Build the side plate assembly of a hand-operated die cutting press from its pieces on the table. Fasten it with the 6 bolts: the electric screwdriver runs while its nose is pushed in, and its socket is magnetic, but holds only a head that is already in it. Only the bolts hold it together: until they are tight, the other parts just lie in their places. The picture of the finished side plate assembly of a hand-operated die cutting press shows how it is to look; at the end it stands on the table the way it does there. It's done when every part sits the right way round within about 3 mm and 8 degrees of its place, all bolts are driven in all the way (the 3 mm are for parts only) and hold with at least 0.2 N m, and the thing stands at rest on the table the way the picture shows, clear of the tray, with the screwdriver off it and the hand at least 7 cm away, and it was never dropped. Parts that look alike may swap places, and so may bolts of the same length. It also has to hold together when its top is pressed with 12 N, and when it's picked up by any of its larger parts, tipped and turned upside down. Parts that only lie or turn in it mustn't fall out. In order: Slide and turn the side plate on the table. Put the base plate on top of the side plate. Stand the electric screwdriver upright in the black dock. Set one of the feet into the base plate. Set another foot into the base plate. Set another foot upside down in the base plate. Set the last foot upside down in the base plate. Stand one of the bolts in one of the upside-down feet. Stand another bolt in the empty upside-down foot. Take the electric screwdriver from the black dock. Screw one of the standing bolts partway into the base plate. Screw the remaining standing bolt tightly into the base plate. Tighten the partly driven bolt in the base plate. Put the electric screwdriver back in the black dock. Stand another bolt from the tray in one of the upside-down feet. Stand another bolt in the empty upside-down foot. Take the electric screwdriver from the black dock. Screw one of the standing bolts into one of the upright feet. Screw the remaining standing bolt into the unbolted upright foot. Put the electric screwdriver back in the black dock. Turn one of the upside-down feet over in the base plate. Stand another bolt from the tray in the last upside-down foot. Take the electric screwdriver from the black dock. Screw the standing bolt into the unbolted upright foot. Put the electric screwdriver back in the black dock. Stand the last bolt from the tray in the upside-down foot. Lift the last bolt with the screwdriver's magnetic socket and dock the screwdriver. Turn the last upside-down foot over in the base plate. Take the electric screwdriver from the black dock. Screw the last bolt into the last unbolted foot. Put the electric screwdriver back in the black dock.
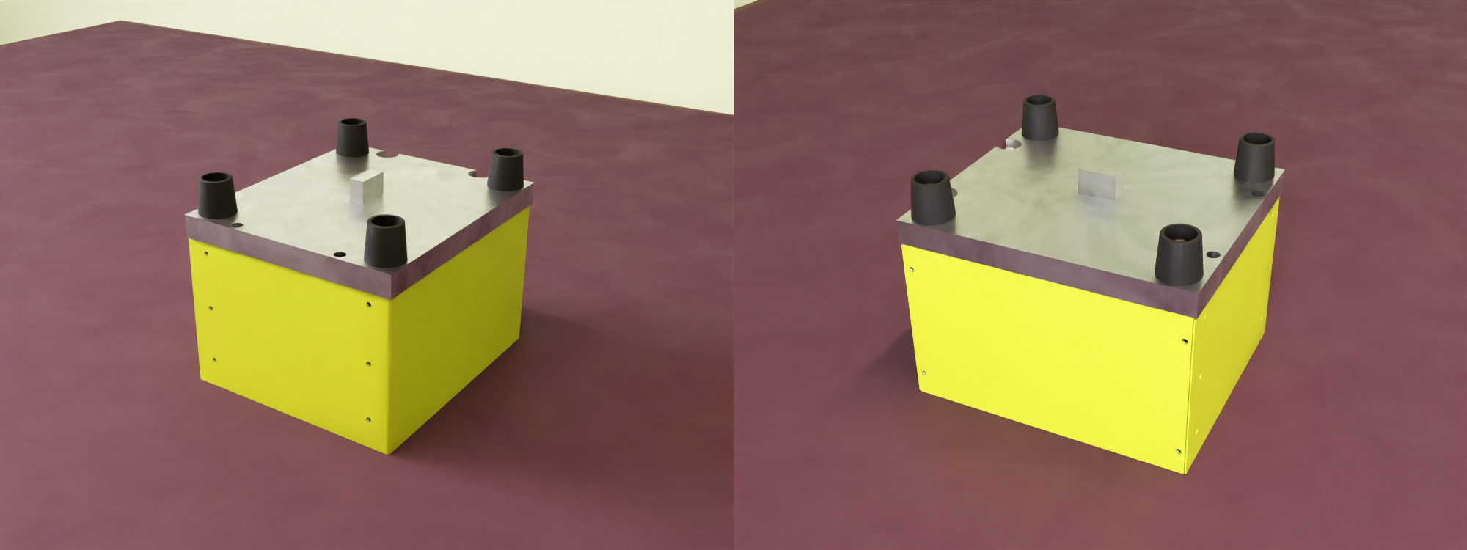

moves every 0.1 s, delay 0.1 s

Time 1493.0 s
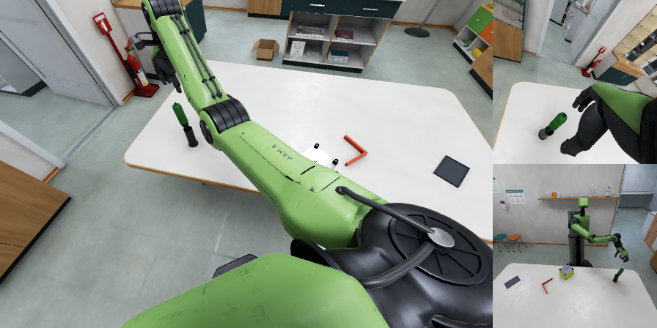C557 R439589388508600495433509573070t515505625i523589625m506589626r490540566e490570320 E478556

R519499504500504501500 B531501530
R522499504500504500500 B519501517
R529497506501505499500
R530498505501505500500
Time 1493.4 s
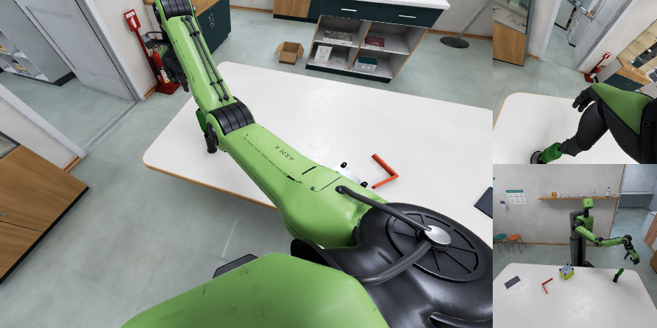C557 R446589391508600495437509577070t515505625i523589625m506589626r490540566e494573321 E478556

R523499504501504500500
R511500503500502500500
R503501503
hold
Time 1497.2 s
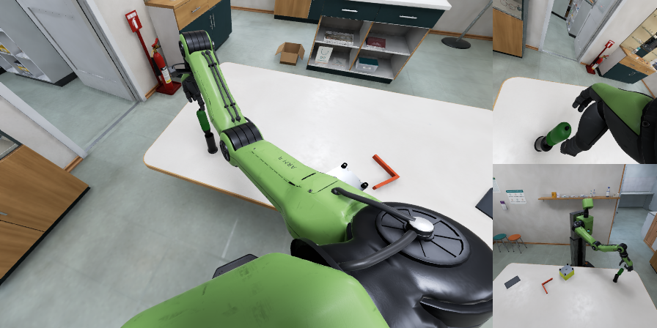C556 R455609391510599489440515579070t515505625i523589625m506589626r490540566e498586321 E478556

R505524494
R505530495
R504531496
R503529496
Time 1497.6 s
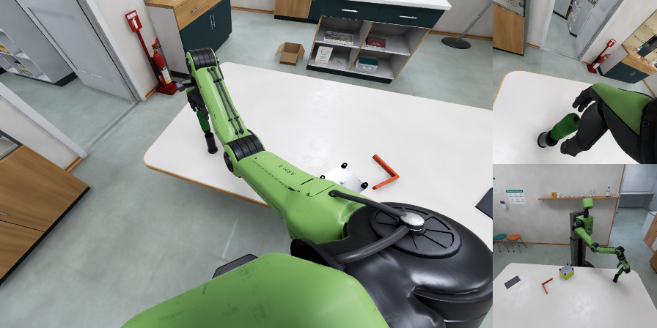C556 R457620389510599489440515579070t515505625i523589625m506589626r490540566e500593317 E478556

R501525496
R501520497
R501516498
R501511499501499500500
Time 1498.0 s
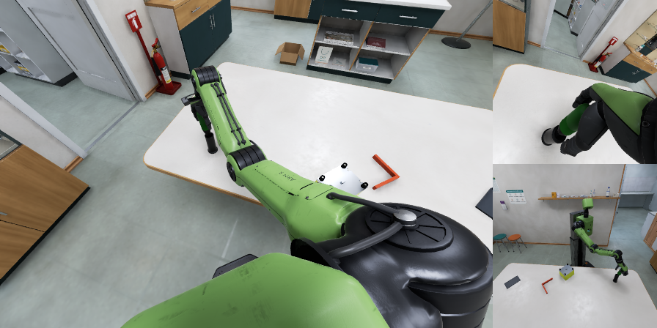C556 R457630388510599489440515578070t515505625i523589625m506589626r490540566e501599314 E478556

R500508499
R500505499500500500500
R500503499
hold
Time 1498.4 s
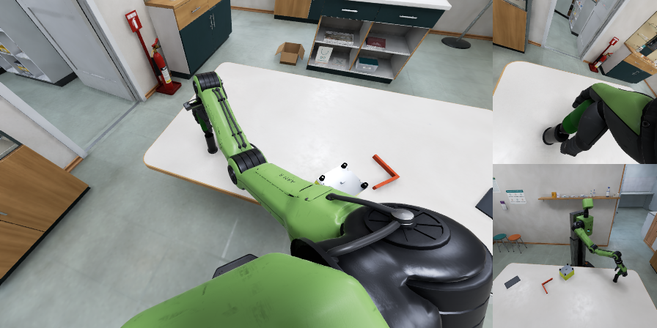C556 R458633387510599490439514578070t515505625i523589625m506589626r490540566e502601313 E478556

hold
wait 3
R500501501
hold
R500502500
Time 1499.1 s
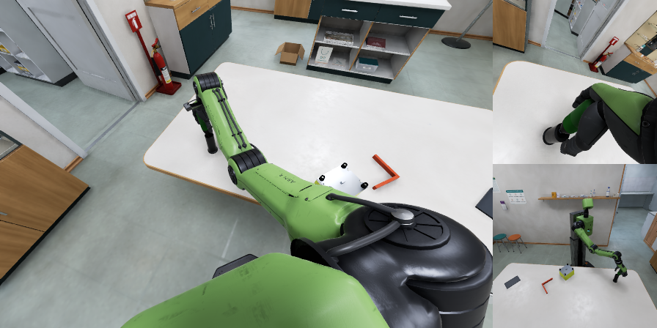C556 R458633387510599490439514578070t515505625i523589625m506589626r490540566e502601313 E478556

hold
R500502500
R500502500
R501503500
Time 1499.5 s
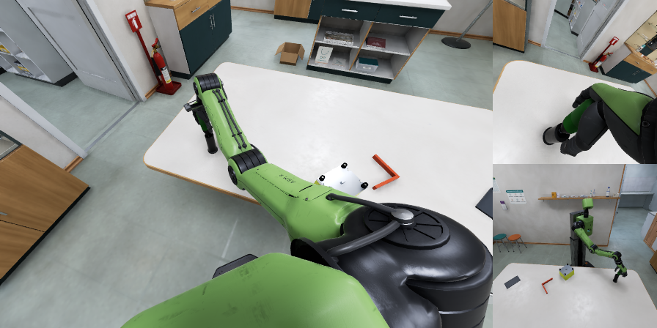C556 R458634387510599490439514578070t515505625i523589625m506589626r490540566e502602313 E478556

R501503500
R501503499
R501504499
R500505499
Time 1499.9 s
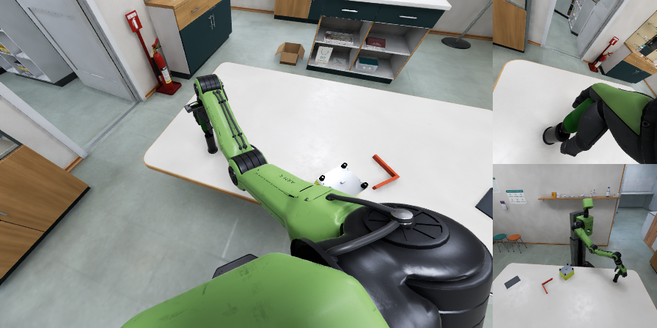C556 R458635387510599490439514578070t515505625i523589625m506589626r490540566e502602313 E478556

R500506499
R500500500
hold
hold
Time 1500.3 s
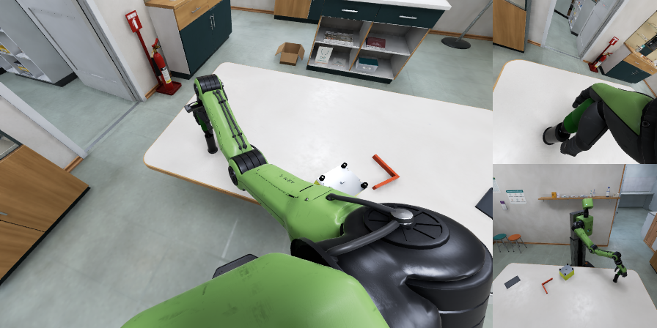C556 R458635388510599490439514578070t515505625i523589625m506589626r490540566e502602313 E478556

hold
hold
hold
hold
hold
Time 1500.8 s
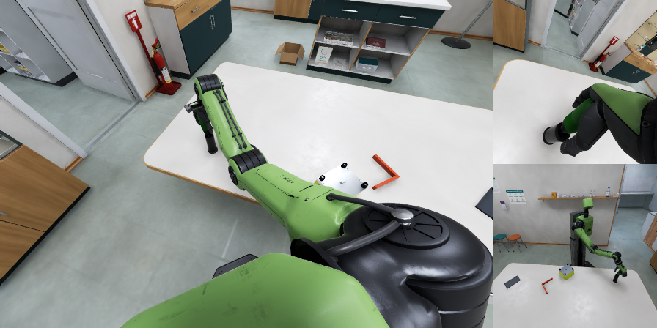C556 R458635387511599490439514578070t515505625i523589625m506589626r490540566e502602313 E478556

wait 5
Rt500502500i500497500m500497500
Rt500503500i500495500m500495500
hold
Rt500503500i500495500m500495500
Rt500503500i500495500m500495500
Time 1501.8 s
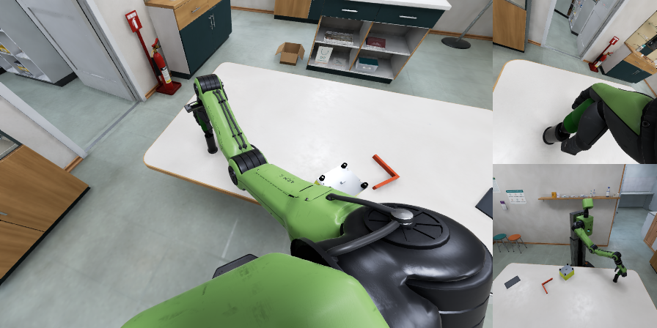C556 R458635387511599490439514578063t515507625i523585625m506584626r490540566e502602313 E478556

Rt500503500i500495500m500495500
Rt500503500i500495500m500495500
Rt500504500i500495500m500494500
Ri500495500m500494500
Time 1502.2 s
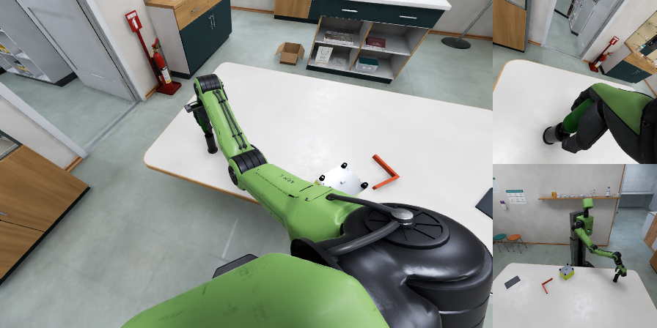C556 R458635387511599490439514578053t515511625i523578625m506578626r490540566e502602313 E478556

Rt500504500i500495500m500494500
Rt500504500i500495500m500494500
Rt500505500i500495500m500494500
Rt500505500i500495500m500494500
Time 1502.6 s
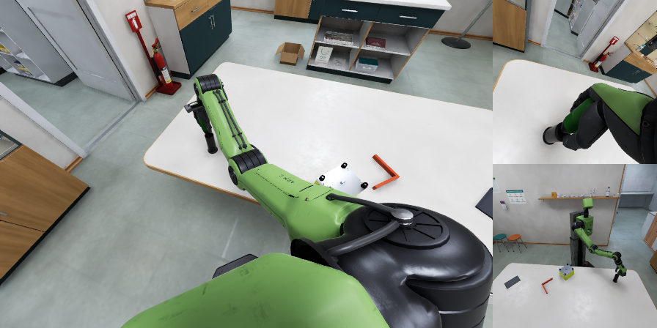C556 R458635387510599490439514578041t515515625i523572626m506570626r490540566e502602313 E478556

Rt500505500i500495500m500499500
Rt500506500i500499500m500500499
Rt500506500
Rt500505499i500496499m500496499
Rt501516496i499489497m500490497r500500498
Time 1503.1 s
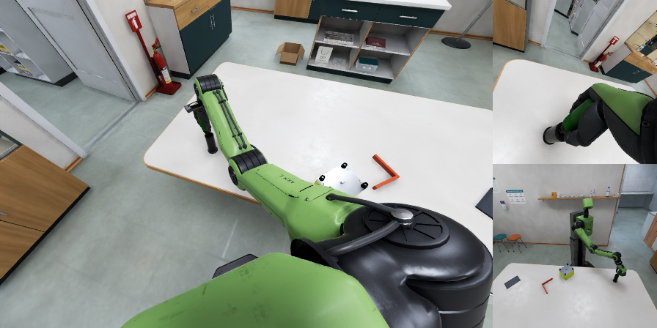C556 R458635387511599490439515578032t515522625i524569626m506568625r490540566e502602313 E478556

Rt503528491i498483495m500485494r500500497
Rt503532489i498483495m500484494r500500497
Rt503533489i498482495m499484494r500500497
Rr500500497
Rr500500497
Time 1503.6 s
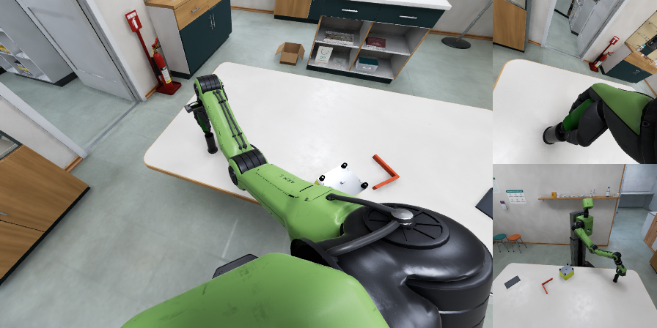C556 R458635387511599490439514578028t515523624i524566625m506566625r490540563e502602313 E478556

Ri497483494r500500497
Rt504533488r500501497
Rr500501497
R500498500
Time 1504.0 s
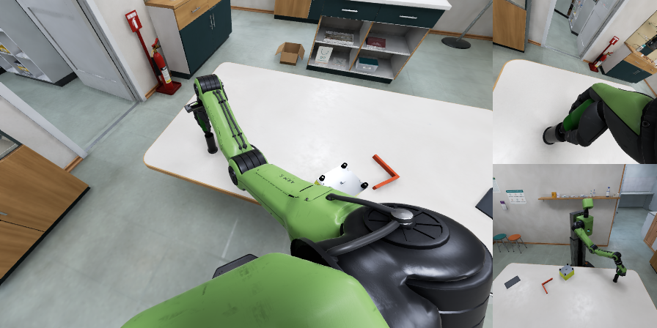C556 R458635387510599490439514578028t515523625i524566625m505566625r490540559e502602313 E478556

R500496500r500501498
R500490500
R500484499502501501500r500502499
R501476497503502503500
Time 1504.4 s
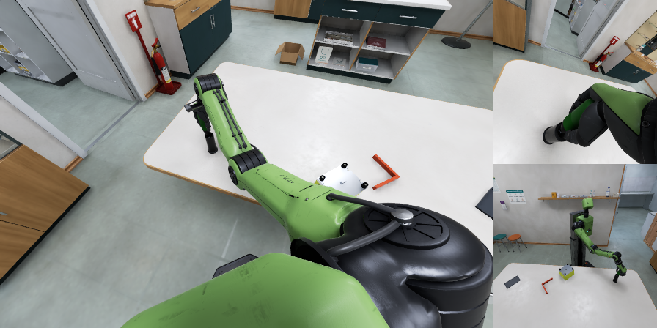C556 R458634387511599490439515578028t515523624i524566626m505566625r490542556e502602313 E478556

R503470495505503504500
R505465493506503505500
R505463492506503505500
R504461493504502504500
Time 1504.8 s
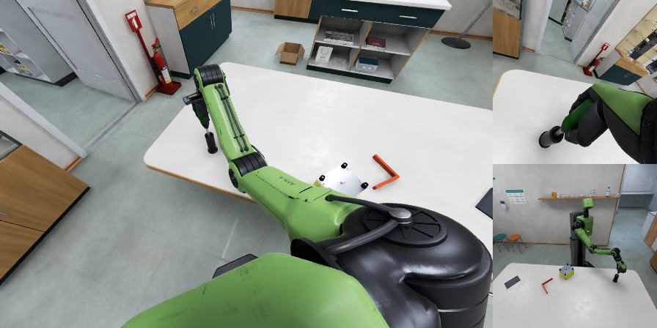C556 R459622386504600496441506581028t515523624i524566626m505566625r490543556e502604311 E478556

R502462495502501502500
R501468498t503532488
R501477499
R502487500500500500500
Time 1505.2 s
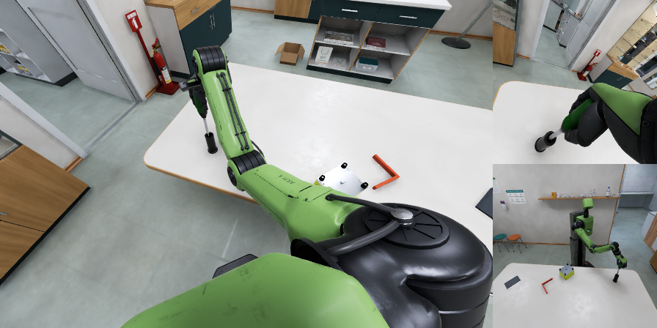C556 R460607384500600501443500582028t515523624i524566626m505566625r490543556e501601313 E478556

hold
hold
hold
R500498499
R500498499t502532489
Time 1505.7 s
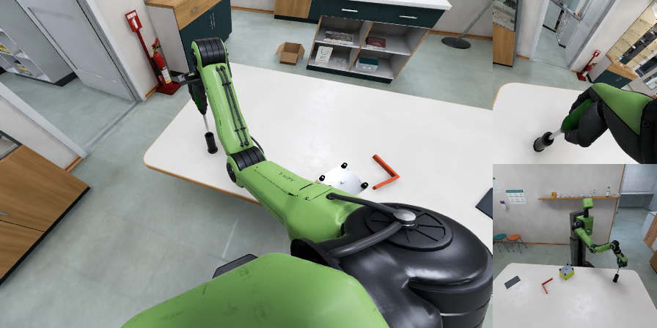C556 R461604384501600501443500582028t515523624i524566625m505565625r490543556e501600314 E478556

hold
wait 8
Ri497482494
hold
hold
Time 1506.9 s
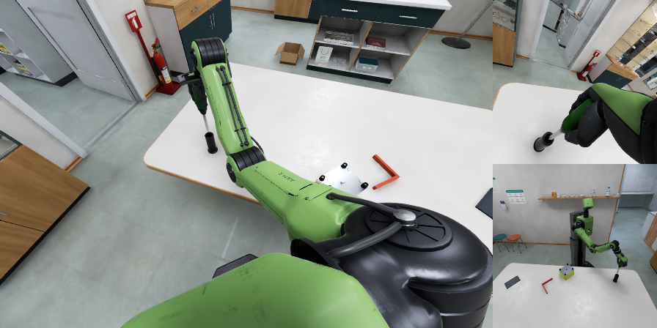C556 R460604384501600501443500582028t515523624i524566625m505565625r490543556e501600314 E478556

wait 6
Rm501484493
hold
hold
Rm499485493
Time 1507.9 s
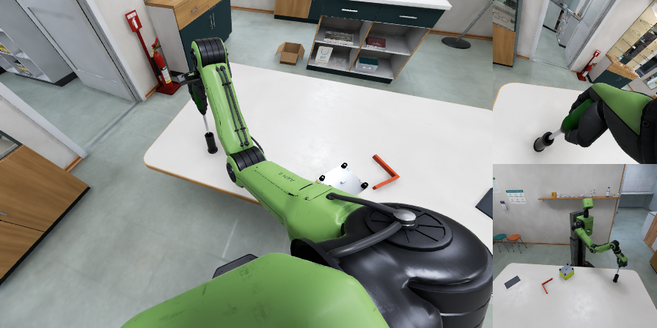C556 R460604384501600501443500582028t515523624i524566625m507566625r490543556e501600314 E478556

hold
Rt503533489
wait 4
Rt504533489
hold
hold
hold
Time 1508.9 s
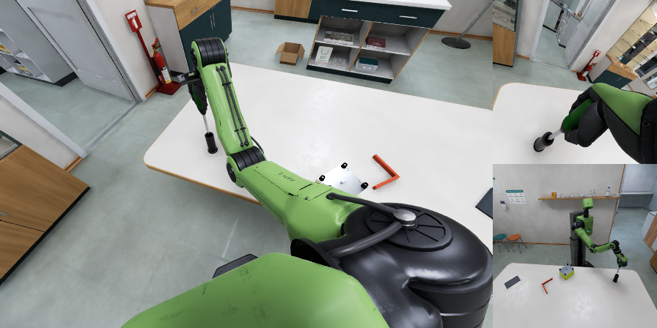C556 R460604384501600501443500582028t515523624i524566625m507566625r490543556e501600314 E478556

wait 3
R501497499
R505491495
R509484491501501500500
R511481489
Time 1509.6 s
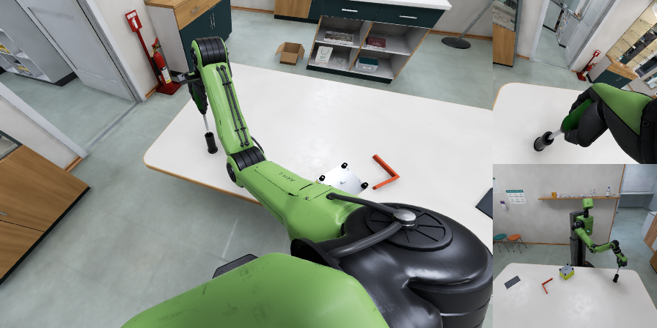C556 R461603383501600501443500582028t515523624i524566625m507566625r490543556e501600314 E478556

R510483490
R505489494
hold
hold
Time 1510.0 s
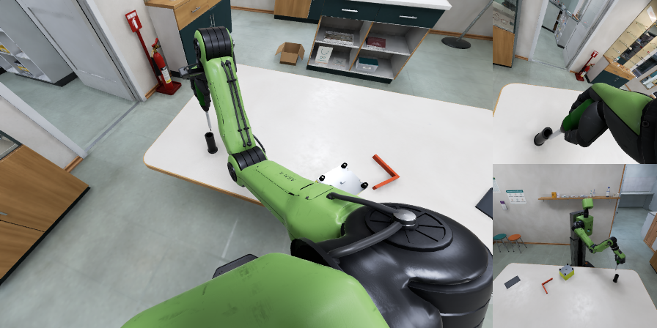C556 R465597380501600502444499583028t515523624i524566625m507565625r490543556e502600314 E478556

hold
R500498499
R502498499 B496500495
R508498501501502500500 B487500484
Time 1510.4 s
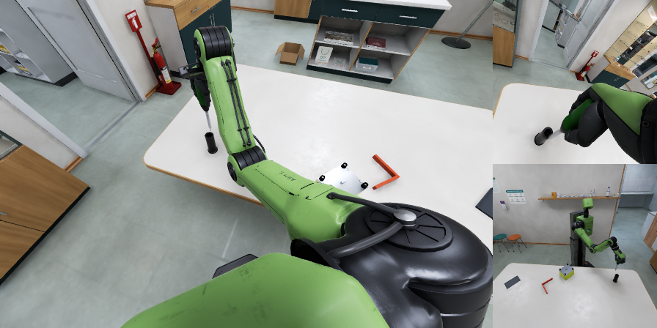C556 R465597379501600501444499583028t516523624i524566625m507565625r490543556e501599314 E478556

R518498502501504499500 B476501472
R525497501501505499500 B465501464
R524496500501505499500 B456501458
R520497500501505499500 B450501449
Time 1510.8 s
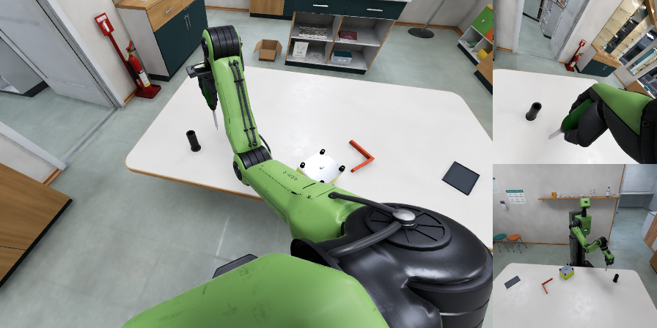C557 R472597381502600502449499586028t516523624i524566625m507565625r490543556e502600317 E478556

R521498501501505498500 B445502439
R522499503501505498500 B442502433
R520498502501505499500 B440502431
R512497500 B442502431
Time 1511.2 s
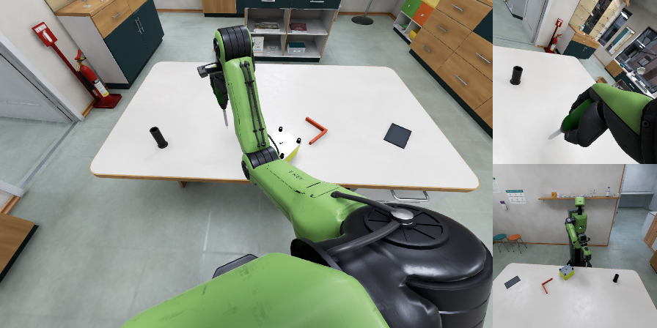C557 R481597382504600503455499589028t516523624i524566625m507565625r490543556e506602319 E478556

R504498499500501499500 B446502433
R497499500 B452501439
R490500500500498500500 B459501449
R482499499500496501500 B467500458
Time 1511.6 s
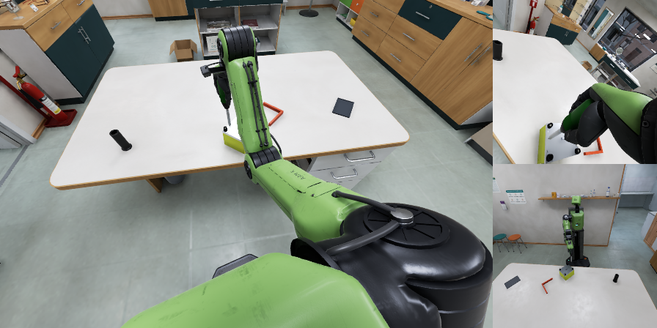C556 R482597383505600503456499590028t516523624i524566625m507565625r490543556e509603320 E478556

R477499498499495501500 B477500471
R472500497499494501500 B489499485
R470500497499493501500
R473501498499494501500
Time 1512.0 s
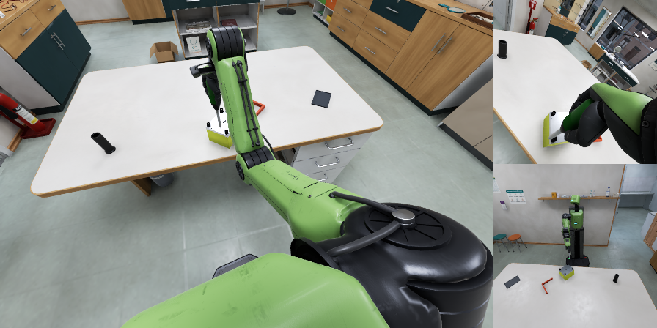C556 R472596381502600503449499586028t516523624i524566625m507565625r490543556e506601317 E478556

R482500498499496501500
R492498496
hold
R499498499
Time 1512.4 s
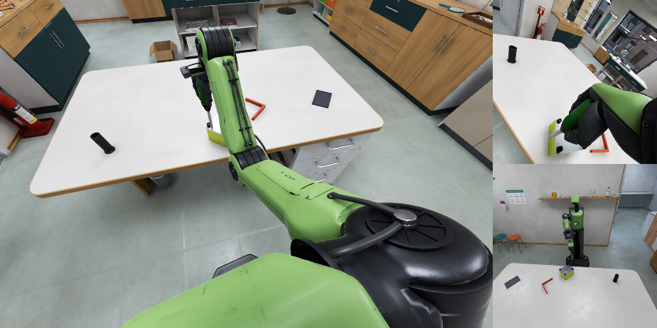C556 R466597380501600502445499583028t516523624i524566625m507565625r490543556e502600315 E478556

R498499500
R497499499500499500500t504533489m498485493
hold
hold
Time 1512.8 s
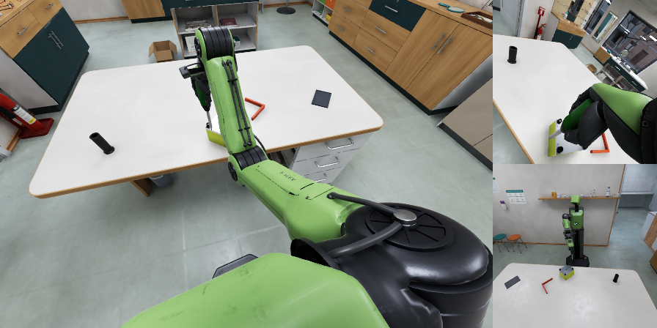C556 R466597380501600501444499583028t516523624i524566625m506565625r490543556e502600314 E478556

R502499501500501500500 B500500500
R508502507500504500500
R515505513500507500500t502533489
R525509520500511500500
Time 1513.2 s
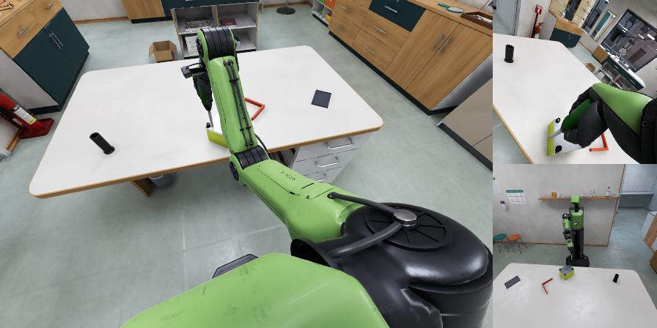C556 R468598382501600502447499585028t517523625i524566625m505565625r490543556e503600315 E478556

R531511524500513500500
R528509522500511500500
R519505515500508500500
R509501507
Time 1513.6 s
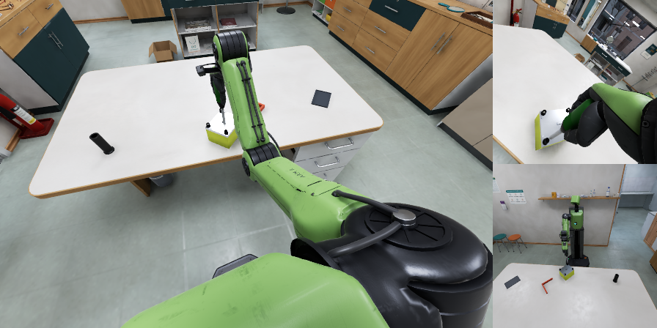C556 R479602391501600501462500592028t516523624i524566625m505565625r490543556e511601318 E478556

Rt502533489
R501498500501500500500
R501498500m501485494
Rt501533489
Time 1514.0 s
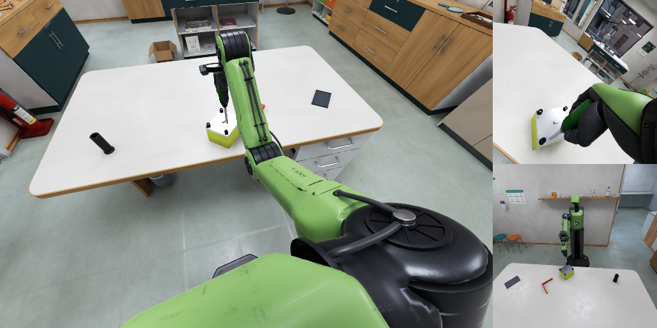C556 R480602392501600501464499593028t516523624i524566625m505565625r490543556e513601319 E478556

hold
hold
Rt503533489
hold
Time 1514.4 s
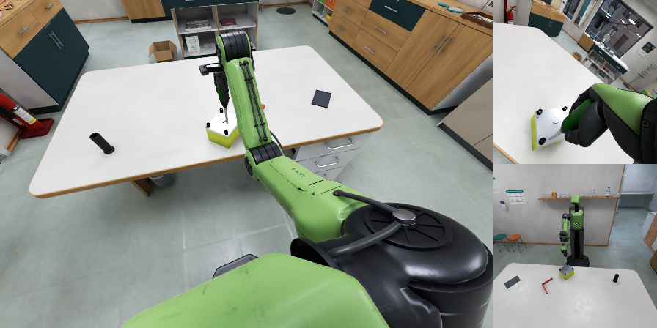C556 R480602392501600501464499593028t514522624i524565625m507565625r490543556e513601319 E478556

hold
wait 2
Rt504533488
hold
hold
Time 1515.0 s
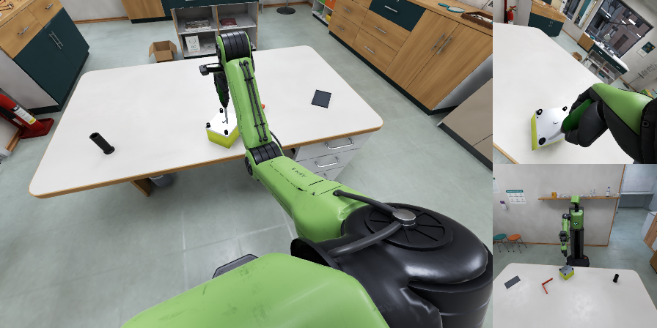C556 R480602392501600501464499593028t514522624i524565625m507565625r490543556e513601319 E478556

hold
hold
R498501498500499500500t504533489
R497503497
R496506495500499500500
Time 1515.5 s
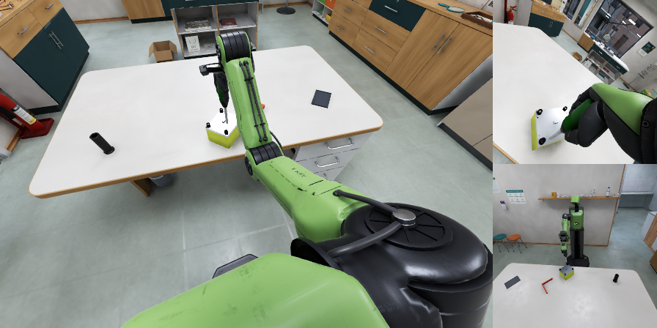C556 R480603392501600501463499593028t515523624i524566625m507565625r490543556e512601318 E478556

R496508495500498500500
R496509496
R498507498
R499504499
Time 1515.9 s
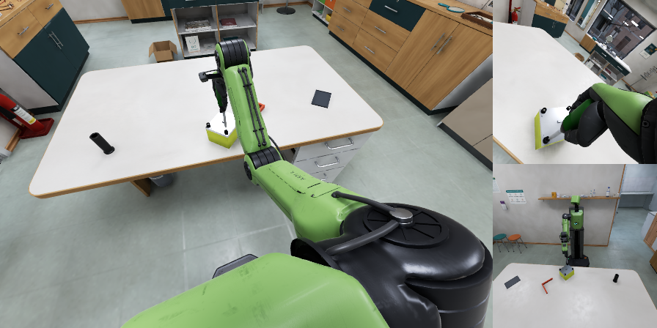C556 R478606390501600501461499592028t515523625i524566625m507565625r490543556e512603316 E478556

R500501500
R500500499
hold
hold
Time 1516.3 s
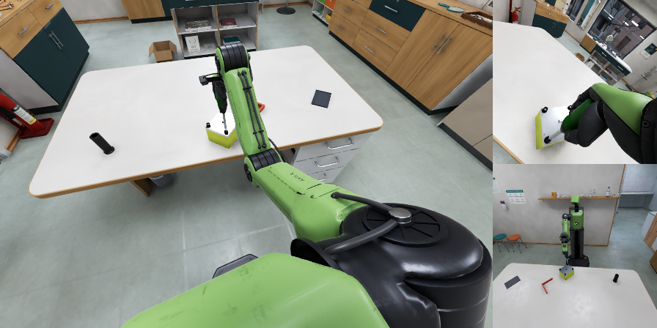C556 R478608390501600501461499592028t515523625i524566625m507565625r490543556e512604316 E478556

hold
hold
hold
hold
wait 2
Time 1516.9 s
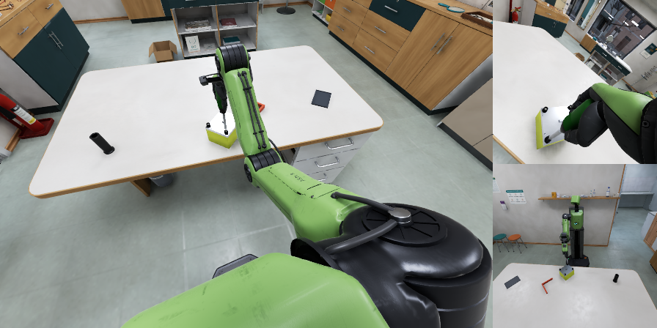C556 R478608390501600501461499592028t515523625i524566625m507565625r490543556e512604316 E478556

Rt504533489
hold
hold
hold
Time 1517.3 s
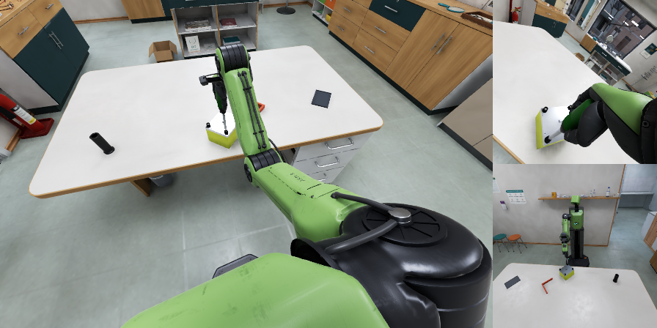C556 R478608390501600501461499592028t516522625i524566625m507565625r490543556e512604316 E478556

hold
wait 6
Rt502533488
hold
hold
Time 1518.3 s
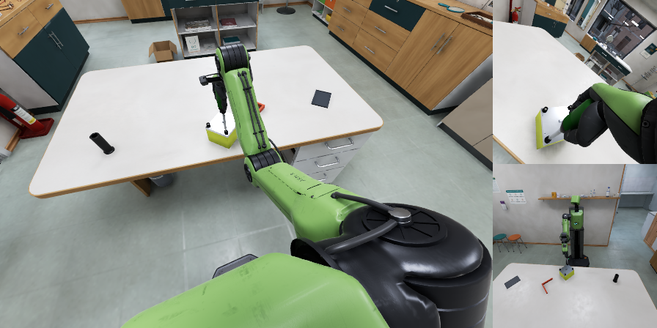C556 R478608390501600501461499592028t516522625i524566625m507565625r490543556e512604316 E478556

hold
R500499500
R500499501
hold
R501499500i497483494
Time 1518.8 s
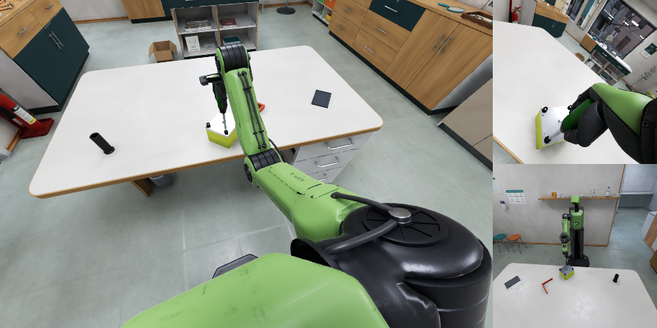C556 R478608390501600501461499592028t516522624i524566625m507565625r490543556e512604316 E478556

R501501499
R500502499
hold
R499501500
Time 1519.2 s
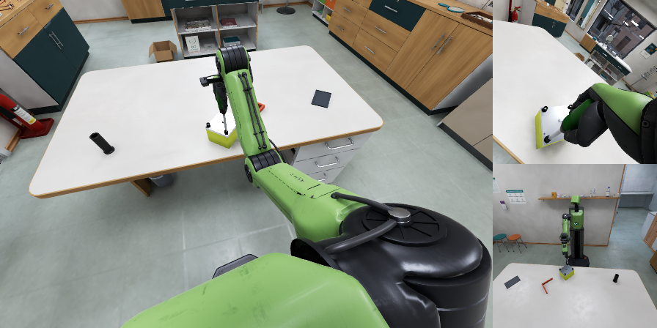C556 R479609390501600501461499592028t516522624i524566625m507565625r490543556e513605315 E478556

R500501499
R500501499
hold
hold
